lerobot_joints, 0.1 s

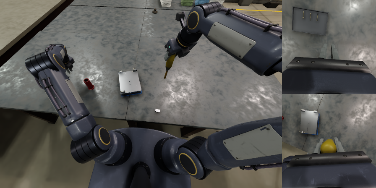R joints -30 12 -4 91 -17 62 -1, 478 -92 341, 35 20 -91, 48 -88 0, 34. L joints 29 51 -14 50 -20 53 43, 554 630 77, 11 31 -94, 95 -32 0, 13. Torso joints 454. Base. Camera 40 8 692, 51 5 -86, 11 -99 0
{"right_j1.pos": -29.6, "right_j2.pos": 11.9, "right_j3.pos": -4.2, "right_j4.pos": 91.2, "right_j5.pos": -16.9, "right_j6.pos": 61.8, "right_j7.pos": -0.8, "right_grip.pos": 31, "left_j1.pos": 28.8, "left_j2.pos": 50.6, "left_j3.pos": -13.7, "left_j4.pos": 49.5, "left_j5.pos": -20.0, "left_j6.pos": 53.3, "left_j7.pos": 43.1, "left_grip.pos": 12, "t1.pos": 454.0, "forward.pos": 0.0, "left.pos": 0.0, "turn_left.pos": 0.0}

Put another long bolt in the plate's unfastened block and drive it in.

{"right_j1.pos": -29.6, "right_j2.pos": 11.9, "right_j3.pos": -4.2, "right_j4.pos": 91.1, "right_j5.pos": -16.9, "right_j6.pos": 62.0, "right_j7.pos": -0.8, "right_grip.pos": 0, "left_j1.pos": 32.2, "left_j2.pos": 51.5, "left_j3.pos": -15.4, "left_j4.pos": 49.7, "left_j5.pos": -22.1, "left_j6.pos": 43.9, "left_j7.pos": 40.5, "left_grip.pos": 12, "t1.pos": 454.1, "forward.pos": 0.0, "left.pos": 0.0, "turn_left.pos": 0.0}
